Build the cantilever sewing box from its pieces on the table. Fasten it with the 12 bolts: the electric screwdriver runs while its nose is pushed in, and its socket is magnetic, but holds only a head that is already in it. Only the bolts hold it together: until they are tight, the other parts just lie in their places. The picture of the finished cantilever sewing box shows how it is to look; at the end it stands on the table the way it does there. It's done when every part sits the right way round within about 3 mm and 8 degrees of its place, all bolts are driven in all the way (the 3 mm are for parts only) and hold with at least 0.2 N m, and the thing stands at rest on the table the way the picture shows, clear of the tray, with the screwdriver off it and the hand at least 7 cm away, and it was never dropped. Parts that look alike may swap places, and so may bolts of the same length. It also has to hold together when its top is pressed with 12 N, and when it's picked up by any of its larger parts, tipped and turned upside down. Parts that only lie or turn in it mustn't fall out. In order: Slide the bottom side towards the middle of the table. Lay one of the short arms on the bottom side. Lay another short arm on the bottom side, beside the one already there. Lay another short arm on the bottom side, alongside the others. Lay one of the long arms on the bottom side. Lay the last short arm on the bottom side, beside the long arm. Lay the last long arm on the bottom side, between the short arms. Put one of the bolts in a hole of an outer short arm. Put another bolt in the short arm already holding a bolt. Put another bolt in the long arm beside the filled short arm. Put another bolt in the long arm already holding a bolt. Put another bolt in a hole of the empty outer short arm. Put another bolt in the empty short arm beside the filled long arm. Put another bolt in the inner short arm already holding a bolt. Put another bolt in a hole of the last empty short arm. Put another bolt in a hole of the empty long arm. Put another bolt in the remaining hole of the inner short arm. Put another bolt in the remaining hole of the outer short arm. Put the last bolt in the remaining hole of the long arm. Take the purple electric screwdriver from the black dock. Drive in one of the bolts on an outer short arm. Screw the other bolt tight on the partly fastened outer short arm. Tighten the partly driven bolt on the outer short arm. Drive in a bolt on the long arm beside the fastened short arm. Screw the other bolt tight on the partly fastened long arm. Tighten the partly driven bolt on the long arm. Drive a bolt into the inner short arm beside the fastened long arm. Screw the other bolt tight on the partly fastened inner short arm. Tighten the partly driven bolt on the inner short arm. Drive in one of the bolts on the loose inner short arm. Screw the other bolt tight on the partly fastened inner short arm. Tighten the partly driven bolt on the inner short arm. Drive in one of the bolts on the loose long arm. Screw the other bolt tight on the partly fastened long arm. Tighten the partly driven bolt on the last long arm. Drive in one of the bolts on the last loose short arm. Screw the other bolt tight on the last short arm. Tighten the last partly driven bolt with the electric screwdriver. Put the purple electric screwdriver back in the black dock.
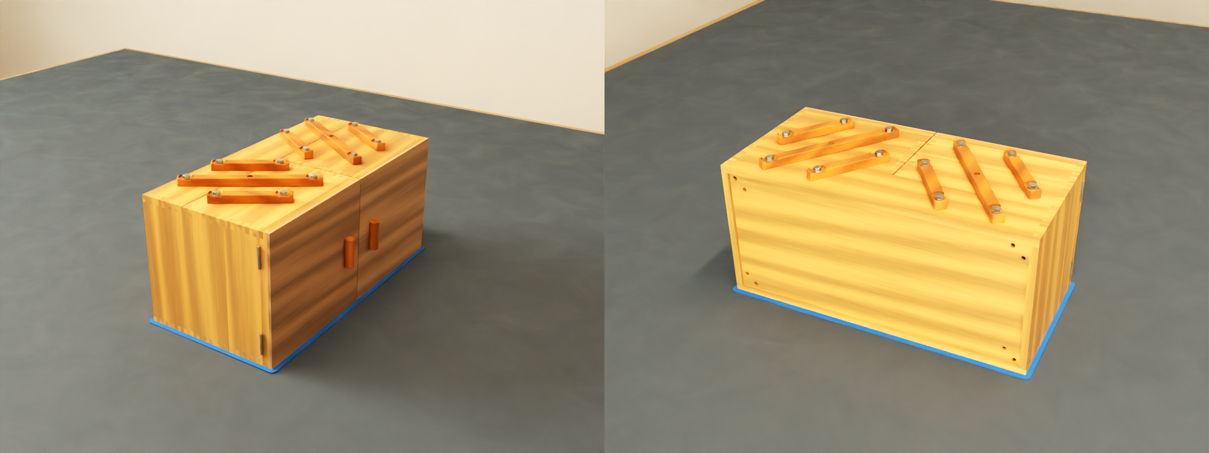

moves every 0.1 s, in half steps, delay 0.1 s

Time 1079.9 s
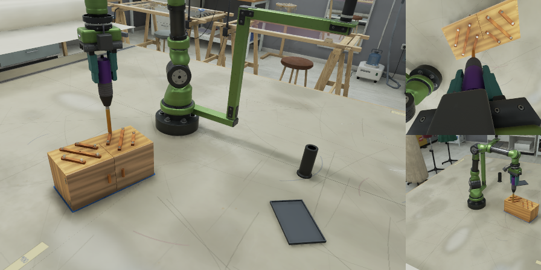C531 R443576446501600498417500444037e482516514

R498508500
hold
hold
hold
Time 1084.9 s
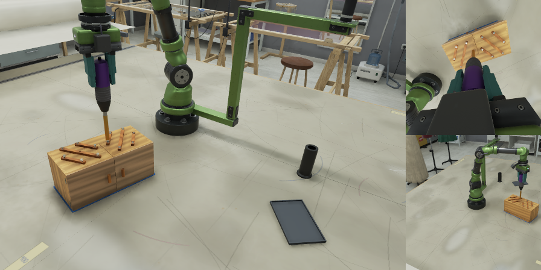C531 R446573432501600498417499444037e468519507

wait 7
R500498502
R498500506
R497502510
R495500510
R496500508
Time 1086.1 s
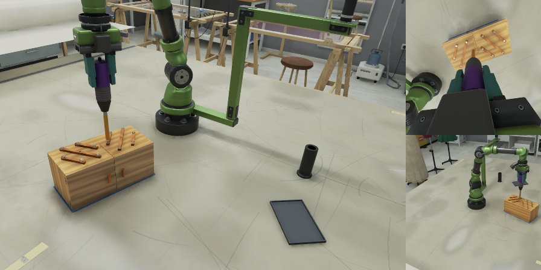C531 R445574433501600498417499444037e469519508

R498504506
R498506504
R498506502
R500504500
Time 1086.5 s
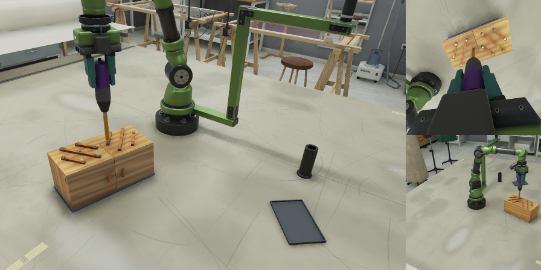C531 R445575434501600498417499444037e470518508

R502504500
hold
R500502500
R500504500
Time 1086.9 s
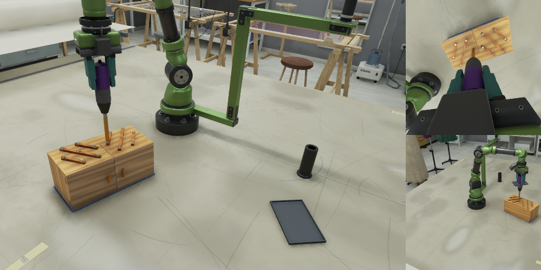C531 R445576434500600498417499444037e470518509

R500506500
R500508500
R500508502
R502510502
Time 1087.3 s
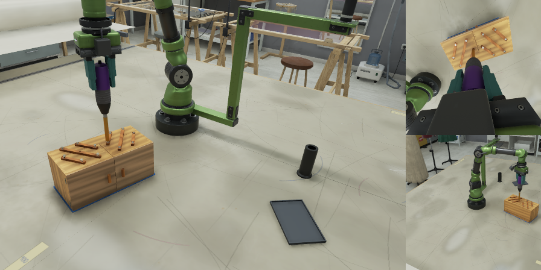C531 R445576434501600498417499444037e470518508

R502508502
R500508500502500498500
hold
R500506502
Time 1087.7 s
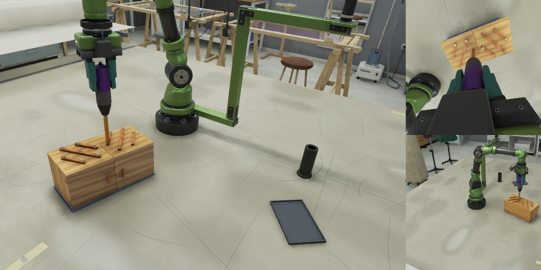C531 R445577434500600497417499444037e470518509

R500506502
R500506500
R500506500
hold
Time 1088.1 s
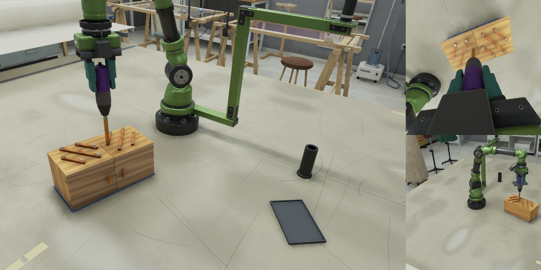C531 R445577434501600497417499444037e470518508

R500506500
hold
R500506500
R500508500
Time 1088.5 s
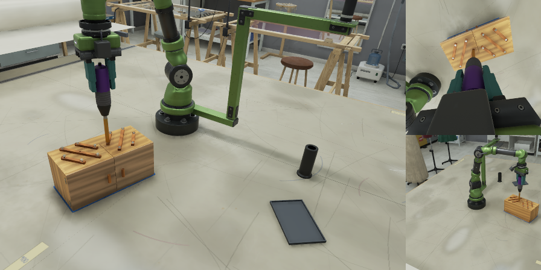C531 R445577434501600498417499444037e470518508

R500508502
R500508502
hold
R500508502
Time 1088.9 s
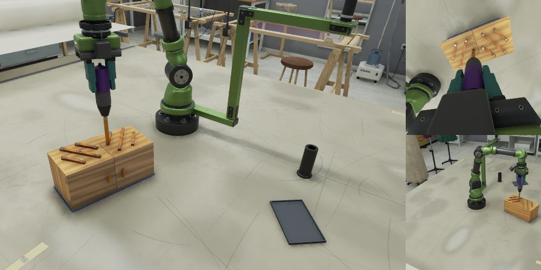C531 R445578434501600498417499444037e470518508

hold
R500508502
hold
hold
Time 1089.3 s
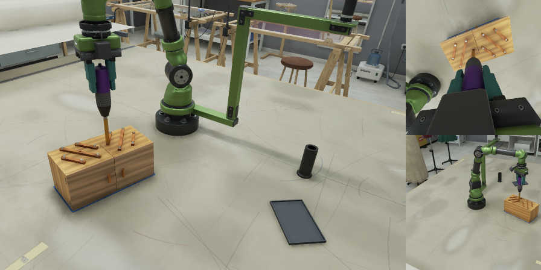C531 R445578434501600497417499444037e470518509

R500508502
hold
R500510502
hold
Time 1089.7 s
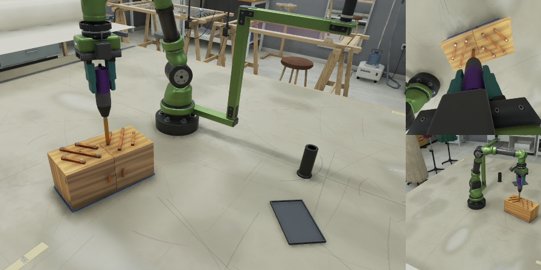C531 R445578434501600497418499443037e470518508

hold
hold
hold
hold
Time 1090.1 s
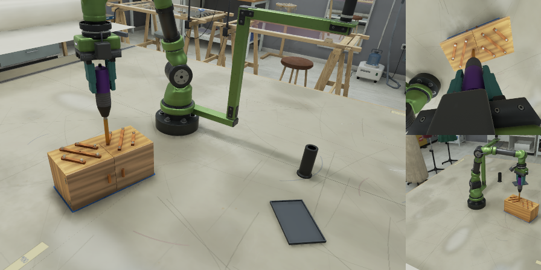C531 R445578434501600497417499444037e470518509

hold
hold
hold
hold
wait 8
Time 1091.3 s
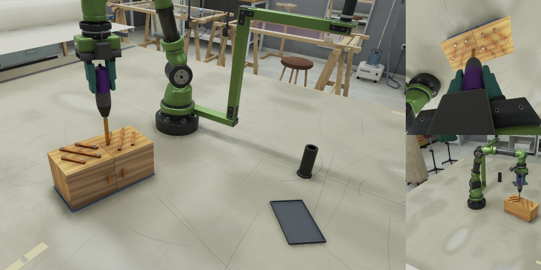C531 R445578434501600497417499444037e470518509

hold
hold
hold
hold
hold
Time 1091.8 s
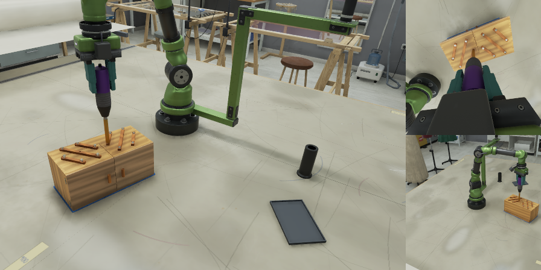C531 R445578434501600497417499444037e470518509

hold
hold
hold
hold
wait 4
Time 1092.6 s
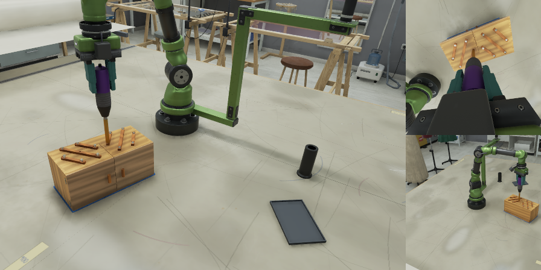C531 R445578434501600497417499444037e470518509

hold
hold
hold
hold
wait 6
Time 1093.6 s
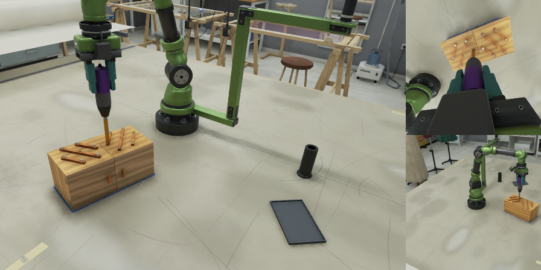C531 R445578434501600497417499444037e470518509

hold
hold
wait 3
R500502502
R498492502
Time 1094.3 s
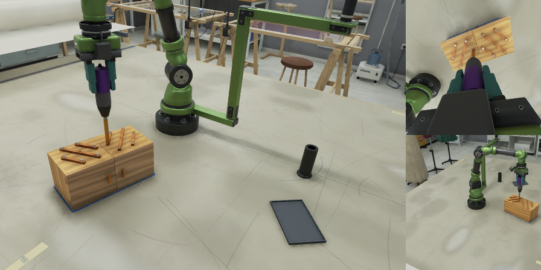C531 R445578434501600497417499444037e470518509

R498482500
R498476498
R489474485
R478484465
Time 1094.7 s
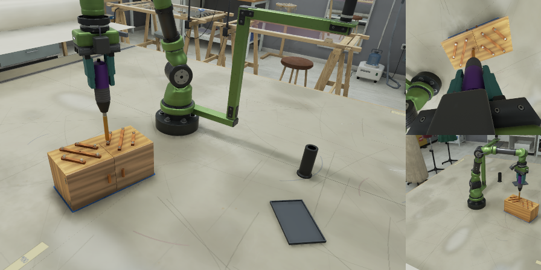C531 R444574434501600498417500444037e469518508

R472492457
R476496463
R485498479
R494498492
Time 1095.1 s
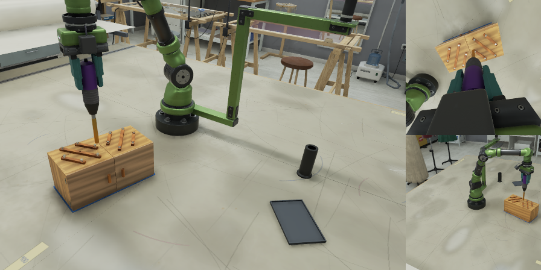C531 R439573426502600498417500444037e461522501

hold
hold
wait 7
R498498504
R495500512
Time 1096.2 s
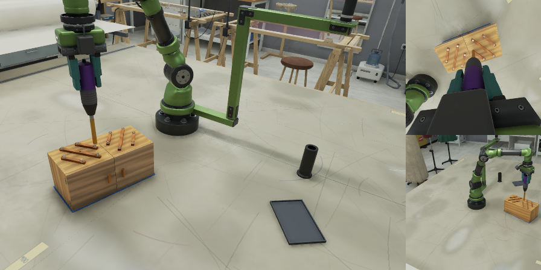C531 R439573425501600498417500444037e460523500

R495502514
R496504508
R498504504
R500504502
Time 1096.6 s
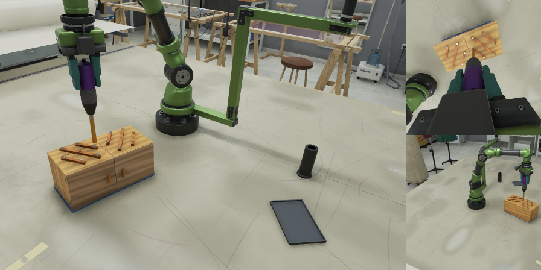C531 R438574428501600498417500444037e461522502

R500502500
R500502500
hold
R498500500
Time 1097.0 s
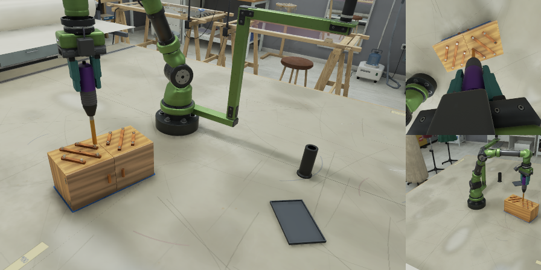C531 R438575428501600498417500444037e461522502

hold
R500500500
R502500502500492500500
R502500502500478500500
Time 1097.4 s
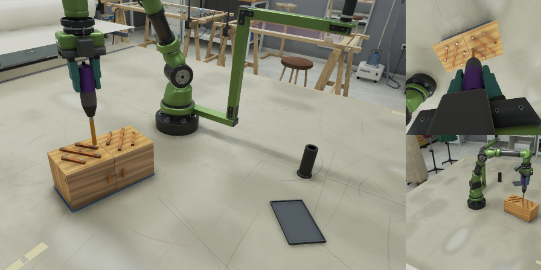C531 R437575428501600498417500444037e461522502

R502500500500466500500
R500500500500462500500
R500502500500460500500
R500502500500460500500e486504503
